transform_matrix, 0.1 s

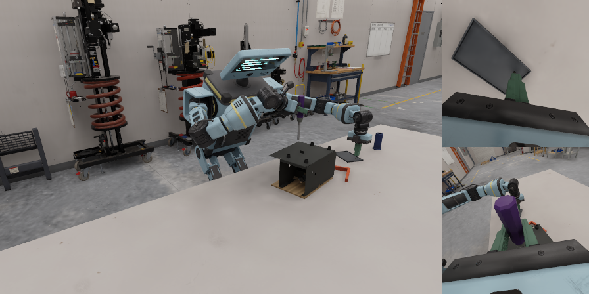R 539 24 342, 8 92 -37, 100 -9 -1, 27. L 578 454 38, -1 0 -100, 99 10 -1, 0. Base. Camera 1352 -924 624, -79 50 -35, 54 84 -4
right matrix: 0.038 0.996 0.078 0.539 0.372 -0.086 0.924 0.024 0.928 -0.006 -0.373 0.342; gripper: 0.027
left matrix: -0.104 0.995 -0.007 0.578 0.995 0.104 -0.004 0.454 -0.003 -0.008 -1.000 0.038; gripper: 0.000
base: 0.000 0.000 0.000

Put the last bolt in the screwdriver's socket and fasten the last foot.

right matrix: 0.036 0.996 0.079 0.539 0.370 -0.086 0.925 0.024 0.928 -0.004 -0.372 0.343; gripper: 0.000
left matrix: -0.100 0.995 -0.004 0.578 0.995 0.100 -0.003 0.453 -0.002 -0.004 -1.000 0.034
